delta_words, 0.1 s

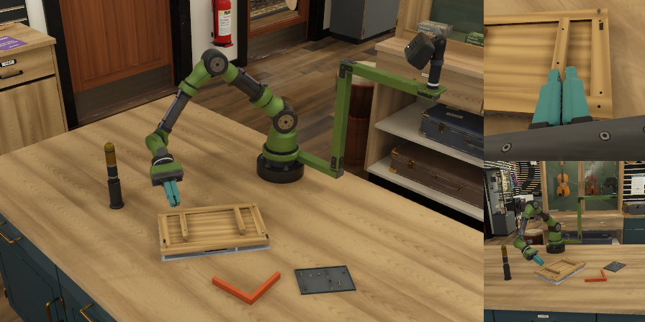R -201 971 1438, 31 52 -79, -93 -1 -37, 6. Camera 1051, 0 50 87, 100 0 0

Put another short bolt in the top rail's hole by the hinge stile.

R left 4 near 2 close 6
